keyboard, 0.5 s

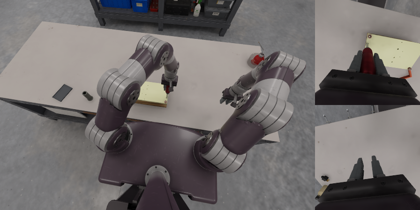R 441 774 359, -1 100 -1, -99 -1 16, 27. L 72 758 449, -1 100 -2, -99 0 16, 34. Base. Camera 989, 0 92 40, 100 0 0

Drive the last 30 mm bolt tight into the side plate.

L> f1 x10
